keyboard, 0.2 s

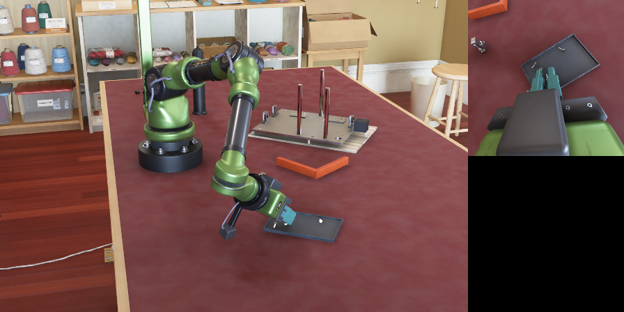R 99 588 1142, 52 64 57, 72 2 -69, 11. Camera 617, 0 37 93, 100 1 0

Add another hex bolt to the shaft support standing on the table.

> f4 w1 i1 l1
